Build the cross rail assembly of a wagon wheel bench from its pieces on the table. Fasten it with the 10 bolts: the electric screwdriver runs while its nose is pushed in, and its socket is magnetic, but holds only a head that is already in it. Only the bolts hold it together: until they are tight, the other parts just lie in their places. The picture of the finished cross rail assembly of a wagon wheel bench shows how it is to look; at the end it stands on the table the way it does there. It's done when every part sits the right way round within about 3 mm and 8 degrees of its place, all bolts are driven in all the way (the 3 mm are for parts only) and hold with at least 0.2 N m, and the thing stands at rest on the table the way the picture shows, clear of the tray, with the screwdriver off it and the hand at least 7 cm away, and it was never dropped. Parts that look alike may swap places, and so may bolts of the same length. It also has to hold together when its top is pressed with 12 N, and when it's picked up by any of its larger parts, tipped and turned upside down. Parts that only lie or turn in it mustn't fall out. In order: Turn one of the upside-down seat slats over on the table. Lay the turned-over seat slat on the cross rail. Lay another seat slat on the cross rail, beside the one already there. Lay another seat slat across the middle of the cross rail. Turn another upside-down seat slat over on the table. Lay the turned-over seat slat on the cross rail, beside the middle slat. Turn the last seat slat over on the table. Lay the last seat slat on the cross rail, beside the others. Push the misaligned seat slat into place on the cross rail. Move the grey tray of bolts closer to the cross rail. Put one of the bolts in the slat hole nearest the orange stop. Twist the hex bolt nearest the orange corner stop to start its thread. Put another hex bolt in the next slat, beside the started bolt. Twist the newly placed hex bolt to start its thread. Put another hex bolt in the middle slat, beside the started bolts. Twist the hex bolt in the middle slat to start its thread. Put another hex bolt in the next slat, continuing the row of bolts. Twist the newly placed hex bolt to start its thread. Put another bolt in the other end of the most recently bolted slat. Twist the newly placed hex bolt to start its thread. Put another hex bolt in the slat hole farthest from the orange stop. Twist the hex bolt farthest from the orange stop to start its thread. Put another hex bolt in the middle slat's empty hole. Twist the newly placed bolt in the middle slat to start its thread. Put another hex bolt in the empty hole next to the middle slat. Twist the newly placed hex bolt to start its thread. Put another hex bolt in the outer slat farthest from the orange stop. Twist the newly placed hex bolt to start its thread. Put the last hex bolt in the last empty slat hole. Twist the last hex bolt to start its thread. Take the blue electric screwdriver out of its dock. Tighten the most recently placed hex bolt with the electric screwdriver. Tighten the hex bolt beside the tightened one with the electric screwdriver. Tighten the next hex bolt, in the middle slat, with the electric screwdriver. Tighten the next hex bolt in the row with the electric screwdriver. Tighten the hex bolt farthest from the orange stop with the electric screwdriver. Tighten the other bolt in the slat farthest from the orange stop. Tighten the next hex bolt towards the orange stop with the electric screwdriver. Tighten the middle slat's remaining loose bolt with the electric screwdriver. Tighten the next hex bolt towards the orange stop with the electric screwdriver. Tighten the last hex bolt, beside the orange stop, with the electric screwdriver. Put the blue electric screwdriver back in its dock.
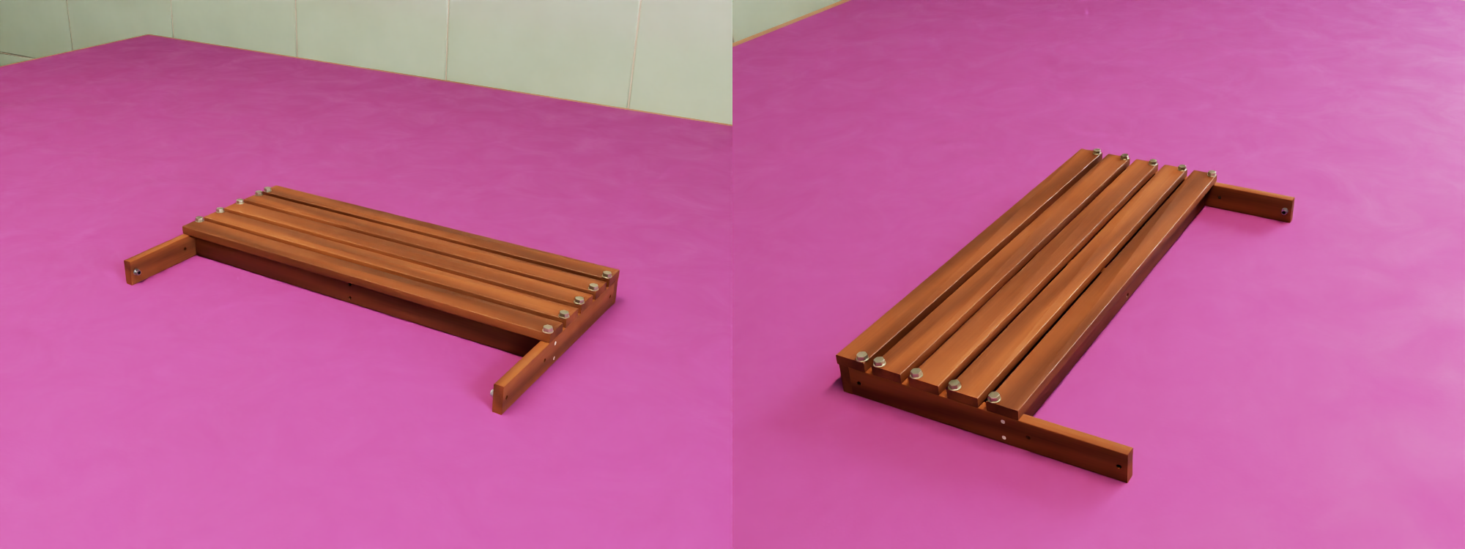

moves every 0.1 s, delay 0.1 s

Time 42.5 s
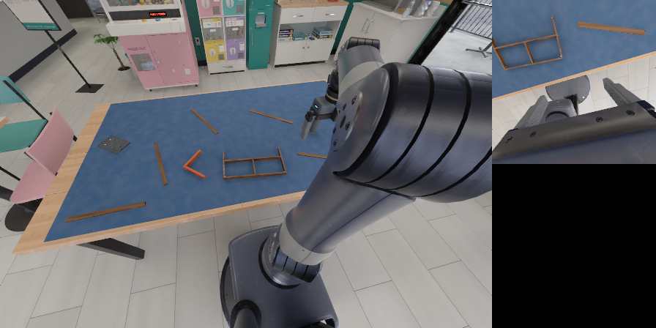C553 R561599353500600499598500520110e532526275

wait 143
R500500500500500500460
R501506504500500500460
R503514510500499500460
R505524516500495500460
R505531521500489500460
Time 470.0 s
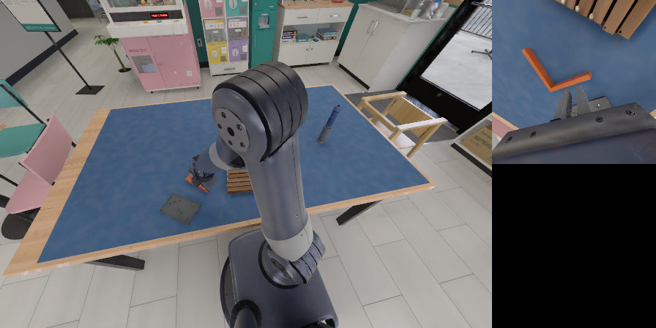C553 R451656339467591524578540452012e505532294

R478500490520462496500
R479500490521463496500
R480500489520464496500
R480501490521465495500
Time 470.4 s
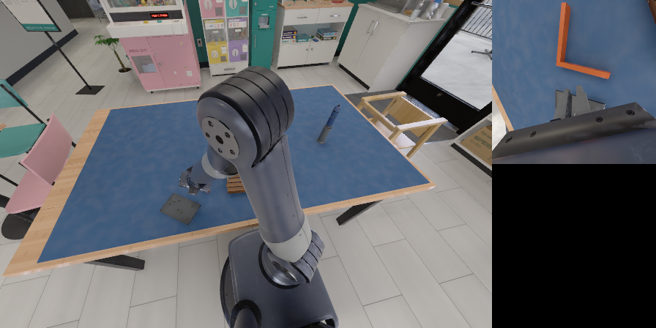C553 R441657335457586529590540515012e501534292

R479500491523466494500
R478500490525465493500
R478501489526466492500
R480507490522471493500
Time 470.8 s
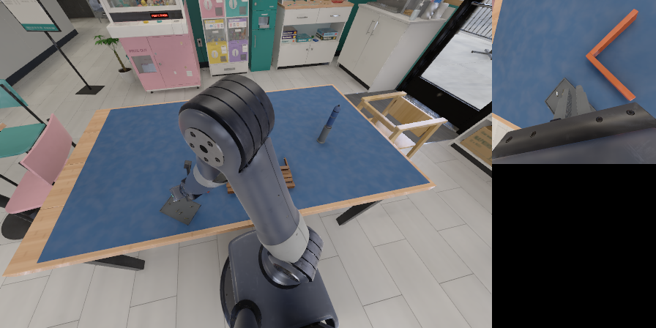C553 R431658330449579534570516570012e495536291

R482516490515479494500
R487521492508487496500
R496519496503495498500
R501513499
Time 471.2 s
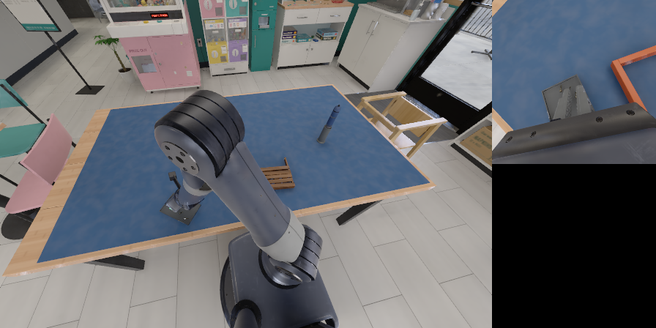C553 R426667330446577534554500584012e486543296

hold
hold
hold
hold
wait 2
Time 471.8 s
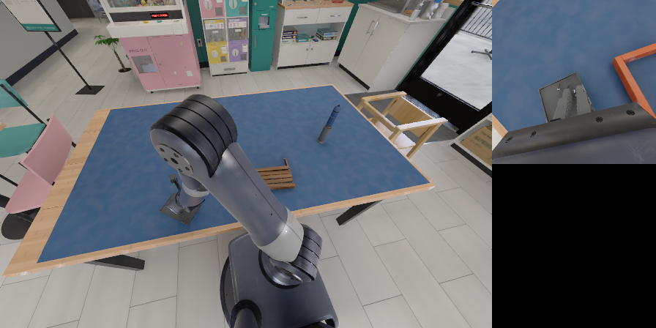C553 R426668330446577534554500584012e484544296

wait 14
R500501500
R499502500
R500503500
R501504499
R501503500
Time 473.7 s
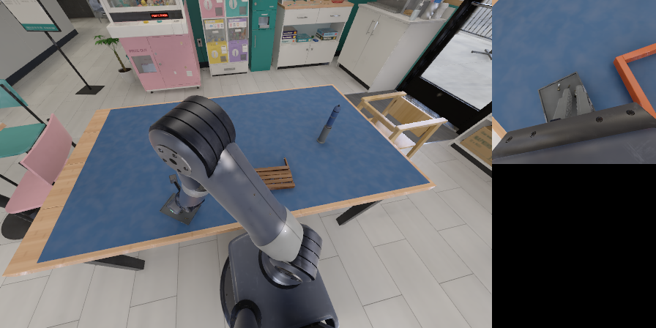C553 R426669330446577534554500584012e483545297

R501502500
R501502500
hold
hold
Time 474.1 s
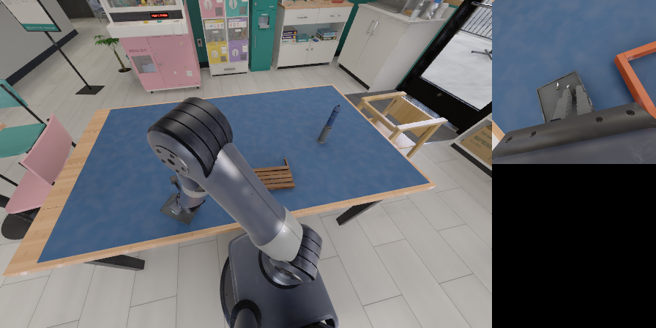C553 R426671330446577534554500584012e482545297

R501500500500500500497
hold
R501500500500500500497
hold
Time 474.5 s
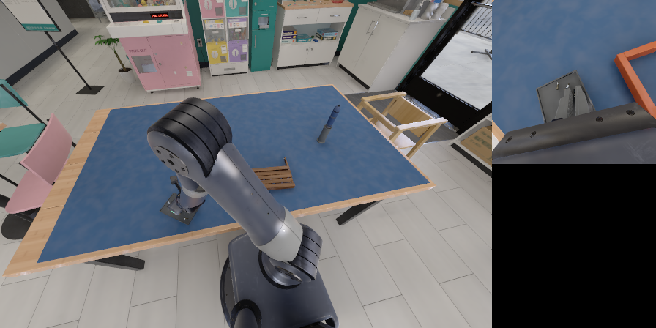C553 R426671330446577534554500584007e482545297

hold
hold
hold
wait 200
R502493501
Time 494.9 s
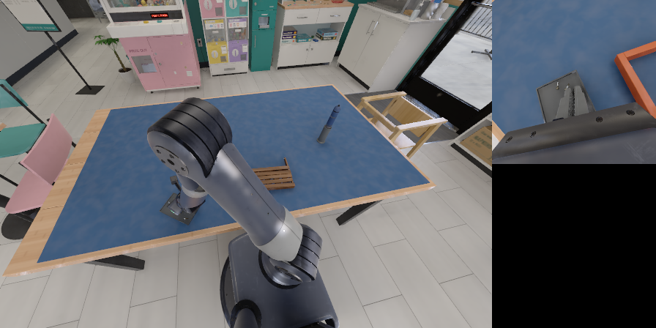C553 R426671330446577534554500584006e482545297

R505483502
R514477505499497496500
R524477509499492490500
R532482512499488483500
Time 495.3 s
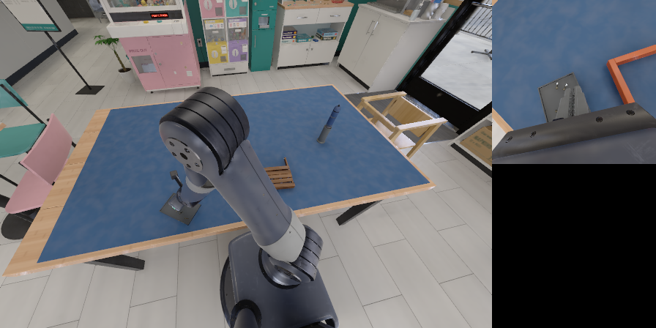C553 R432662332450581531549497587006e493538295

R534489512498485478500
R534493512497484475500
R534496512497484474500
R533498511497485474500
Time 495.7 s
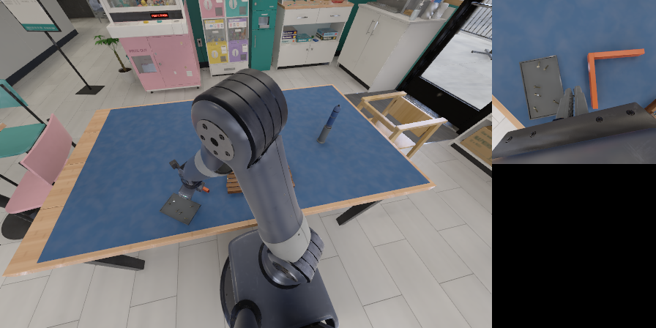C553 R446657335476595519524487596006e501534293

R532498510496486475500
R530497510496487475500
R530497510496488475500
R529496509495489475500
